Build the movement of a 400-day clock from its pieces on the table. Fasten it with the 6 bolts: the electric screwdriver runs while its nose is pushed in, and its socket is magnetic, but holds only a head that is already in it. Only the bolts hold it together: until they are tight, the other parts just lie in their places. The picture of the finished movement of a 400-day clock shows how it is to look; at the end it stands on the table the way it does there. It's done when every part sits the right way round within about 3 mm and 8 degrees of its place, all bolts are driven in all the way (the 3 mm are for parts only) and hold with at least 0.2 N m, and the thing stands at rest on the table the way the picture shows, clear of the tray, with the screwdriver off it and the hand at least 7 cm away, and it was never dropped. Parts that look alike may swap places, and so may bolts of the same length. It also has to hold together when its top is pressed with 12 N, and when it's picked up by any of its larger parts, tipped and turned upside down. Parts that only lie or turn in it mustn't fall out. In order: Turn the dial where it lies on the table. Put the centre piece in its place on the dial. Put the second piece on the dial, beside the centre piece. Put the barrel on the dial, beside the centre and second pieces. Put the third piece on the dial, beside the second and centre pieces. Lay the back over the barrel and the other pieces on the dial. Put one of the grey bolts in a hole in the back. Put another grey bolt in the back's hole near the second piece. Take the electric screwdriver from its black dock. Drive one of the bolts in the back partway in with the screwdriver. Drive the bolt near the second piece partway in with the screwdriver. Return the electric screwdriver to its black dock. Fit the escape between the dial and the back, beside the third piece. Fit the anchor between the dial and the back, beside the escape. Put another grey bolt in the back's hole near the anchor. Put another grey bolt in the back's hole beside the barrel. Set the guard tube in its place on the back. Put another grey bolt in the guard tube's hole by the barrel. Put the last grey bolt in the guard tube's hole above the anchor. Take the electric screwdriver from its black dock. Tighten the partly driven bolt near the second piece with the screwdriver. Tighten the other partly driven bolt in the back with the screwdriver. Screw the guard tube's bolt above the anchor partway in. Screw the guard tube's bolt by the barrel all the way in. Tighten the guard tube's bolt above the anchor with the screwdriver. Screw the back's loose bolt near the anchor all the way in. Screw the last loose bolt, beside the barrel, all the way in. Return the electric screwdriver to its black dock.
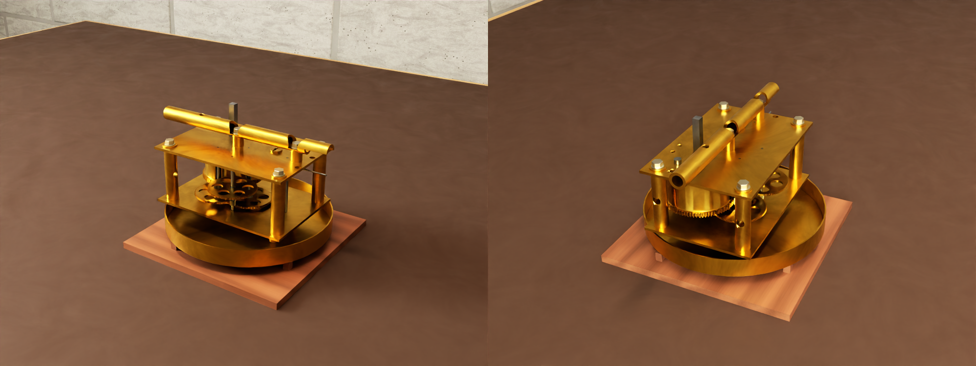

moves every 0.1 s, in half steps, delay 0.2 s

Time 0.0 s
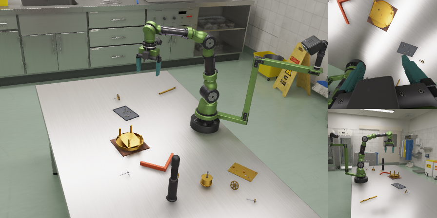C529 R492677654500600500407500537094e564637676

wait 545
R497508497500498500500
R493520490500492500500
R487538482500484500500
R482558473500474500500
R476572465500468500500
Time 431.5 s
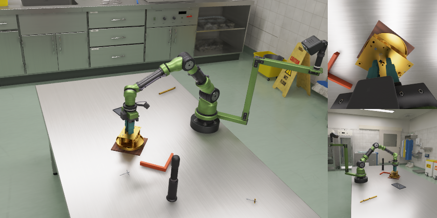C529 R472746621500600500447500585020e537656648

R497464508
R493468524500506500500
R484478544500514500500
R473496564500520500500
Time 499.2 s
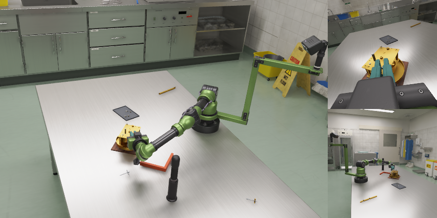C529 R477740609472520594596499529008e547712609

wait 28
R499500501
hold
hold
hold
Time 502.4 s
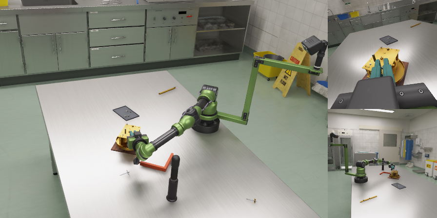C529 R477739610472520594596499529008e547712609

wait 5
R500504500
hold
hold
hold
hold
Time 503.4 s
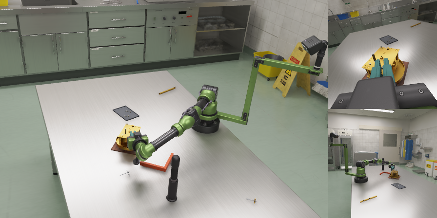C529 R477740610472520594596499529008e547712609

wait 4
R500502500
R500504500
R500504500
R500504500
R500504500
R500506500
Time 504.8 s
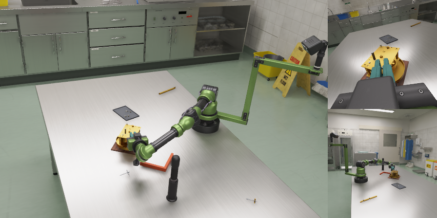C529 R477741610472520594596499529008e547713609

R500506500
hold
R500502500
hold
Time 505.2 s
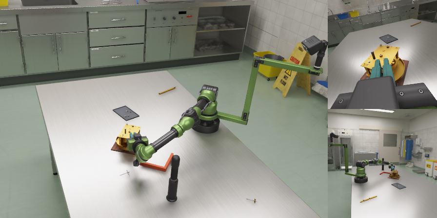C529 R477742610472520594596499529008e546713609

hold
hold
hold
hold
R500500500500500500507
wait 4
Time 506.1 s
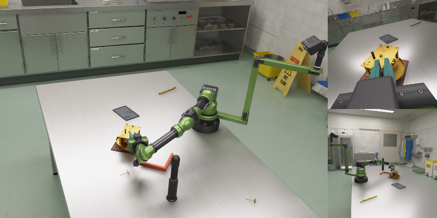C529 R477743610472520594596499529015e546714609

hold
hold
hold
hold
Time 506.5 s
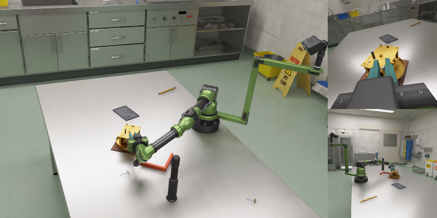C529 R477743610472520594596499529015e546714609

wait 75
Re494488503
Re489480506
Re486478508
Re484482507
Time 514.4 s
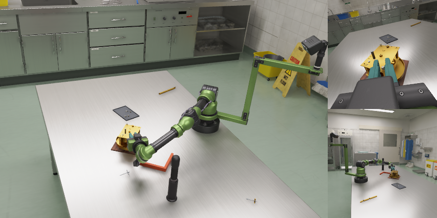C529 R477743610472520594596499529015e546713609

Re484484510
Re484486510
Re484486510
Re483488511
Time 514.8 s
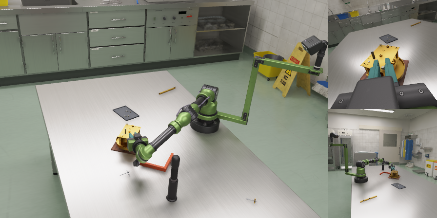C529 R477743610472520594596499529015e543709611

hold
Re483492511
Re479492513
hold
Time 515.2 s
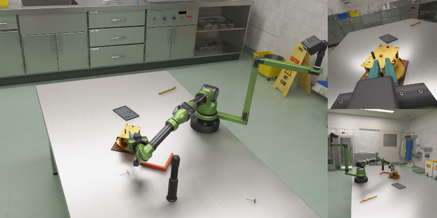C529 R477742610472520594596499529015e539706613

Re490496507
R500500500500500500500
hold
hold
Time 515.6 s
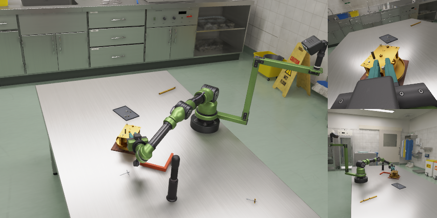C529 R477743610472520594596499529015e537706615

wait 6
R500496497
R503486494
R504476490
R503468489499500499500
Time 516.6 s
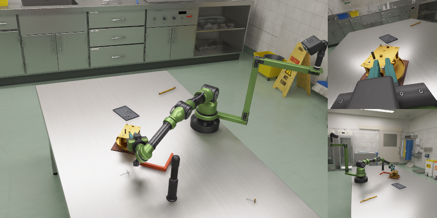C529 R477742610472520594596499529015e537706615

R506464483496496493500
R513460470492488480500
R520460458489482466500e527460493
R524464451486476458500
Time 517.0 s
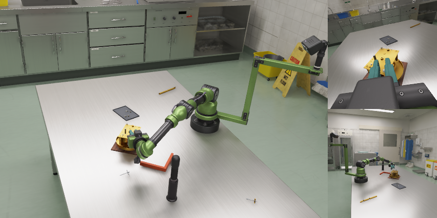C529 R477736607471522593595498530015e539703614

R527470448483472455500
R528472446483470455500
R528472444485466456500
R528472444486464458500
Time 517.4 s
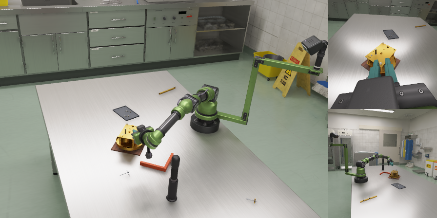C529 R483728597466541584585475547015e544694613

R527474445487462459533
R527474445486460460500
R531476446486460463500
R534476446487458465500
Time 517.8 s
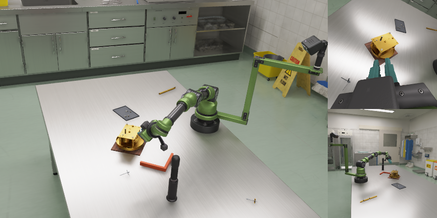C529 R489722584461561569557457570015e547687614

R536478448487456465500
R536478448485454467500
R534478446485452470500
R536478445487452473500
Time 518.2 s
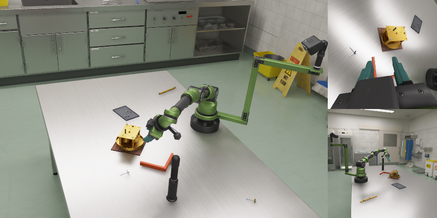C529 R496717573462578549519454587048e549683615

R540480444486450475500
R544480445485450476500
R544478448485448479500
R541480448484448482500
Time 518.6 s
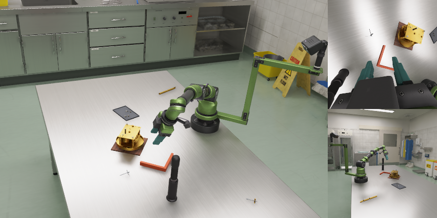C529 R505712561466590527476464590048e551679616

R538480448483448483500
R538480448482446484500
R540482449482446487500
R544486451480448489500
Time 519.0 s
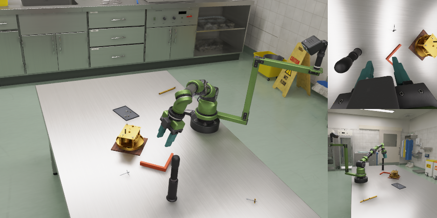C529 R514708549474596504438480576048e552675618

R545490452480450491500
R541500456482454493500
R530510465484464496500e482494513
R514522475492482497500
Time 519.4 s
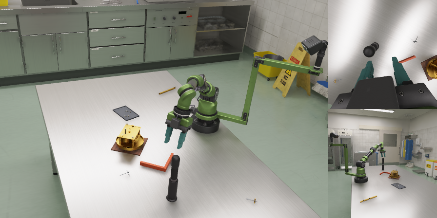C529 R523705539485597482412495547048e551670621

R501526487
R499516496
hold
hold
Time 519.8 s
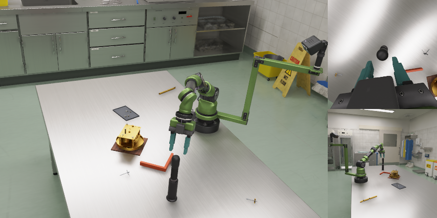C529 R527709533491596473405500532048e549670623

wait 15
R500504497
R497514492
R494524489
R493532487500500503500
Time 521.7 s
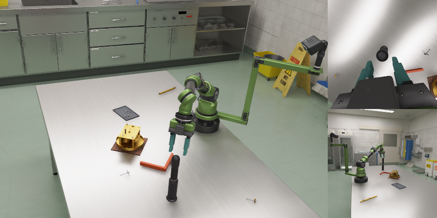C529 R527709533491596473405500532048e548671622

R494534486
R496534487500500500500
R497532489
R497530492
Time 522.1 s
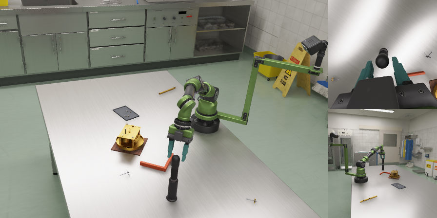C529 R526716530490596473405499532048e548674620

R497528492
R499520493
R499512496
R499506499
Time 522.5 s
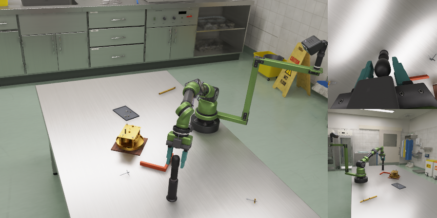C529 R525722528490596473405500532048e547677619

hold
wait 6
R500500500500500500460
R500500500500500500460
R500500500500500500460
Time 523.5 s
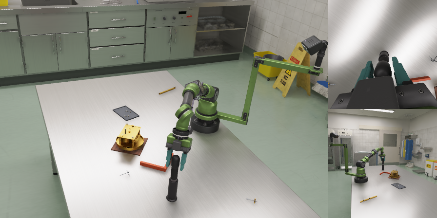C529 R525724527490596473405500532048e547678618

R500500500500500500460
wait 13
R500494500
R501484501
R501470501
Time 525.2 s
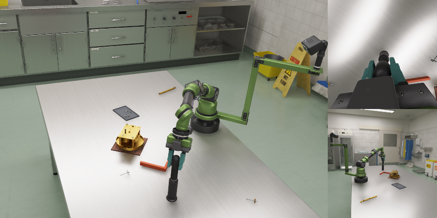C529 R525724527490596473405500532036e547678618

R500456503496500501500
R500454506
R500454506496500501500
R501458507496500501500
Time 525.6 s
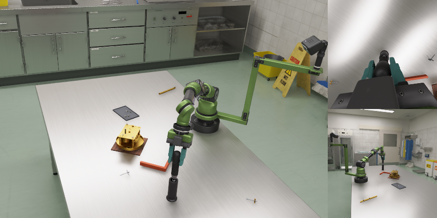C529 R525717528490595472405500532036e548677618

R501456510494500503500
R503454508494500503500
R504454507496500501500
R504456507496500501500
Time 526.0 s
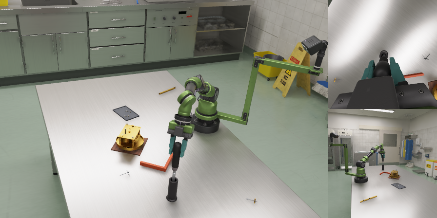C529 R525708530489594468405499532036e549672621

R504454507494500503500
R504458510496500501500
R503462508496500501500
R500472506496500501500
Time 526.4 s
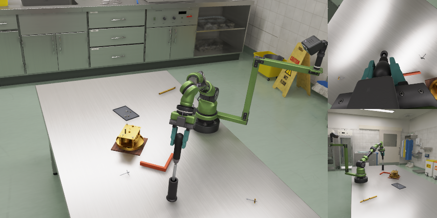C529 R526698531487593465405499532036e551668623

hold
hold
hold
hold
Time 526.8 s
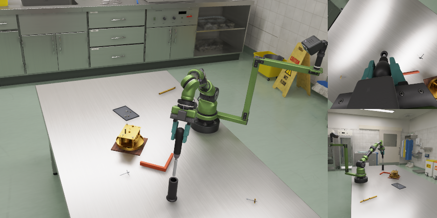C529 R527694532487592463405499532037e551666625

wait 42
R499498504
R489498514500496500500
R476496527503492500500
R460496545507486501500e469482537
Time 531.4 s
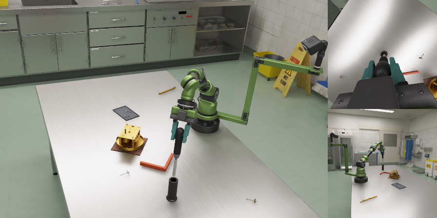C529 R526694533487592463405499532036e551666625

R449498559508482503500
R443500568507480501500
R443502571507478501500
R442500575507478501500
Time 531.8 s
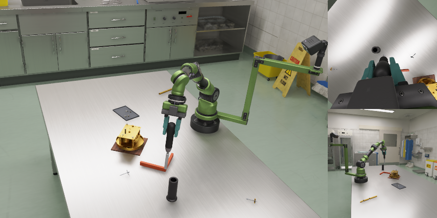C529 R517694543490594466402497521036e545661633

R445498575508478500500
R447496578508478500500
R452494579506478500500
R450494580506478500500
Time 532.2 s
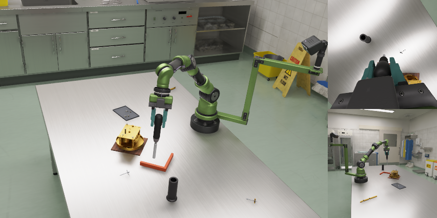C529 R504694559495595470400496504036e538657645

R447496580506478500500
R449498579506478500500e479496547
R453498580503476500500
R456498583503476497500
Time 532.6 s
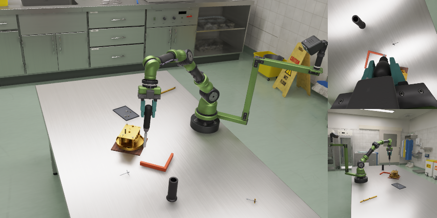C529 R493694577500596473401496487036e535654655

R459498586504476499500e501490533
R462500586503476500500e513486524
R462500586501476499500e513486518
R463496585500476497500e507492513
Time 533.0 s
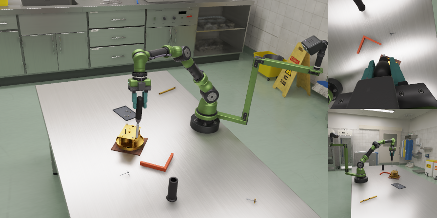C529 R484694595505597476405497469036e532652665

R464492583500476497500e503496508
R466494585500476497500e499500507
R467496586500476497500e494504506
R469496588499474499500e491504506
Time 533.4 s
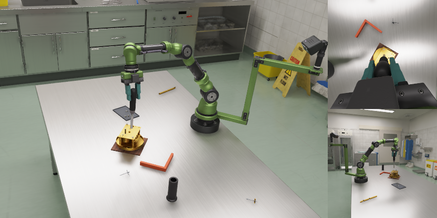C529 R476693614511597477412499453036e534650668

R474502582499476499500e490506507
R483516568499480499500e494502506
R490528547499486499500e500500500
R496532524
